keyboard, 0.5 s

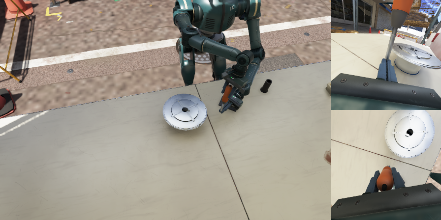R 314 888 710, -19 97 -18, -68 0 73, 32. L 324 1060 720, -73 11 -67, -68 0 74, 2. Base. Camera 1914, 0 83 56, 100 0 0

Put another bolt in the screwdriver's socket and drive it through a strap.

R> x32 L> f1 s1 x1
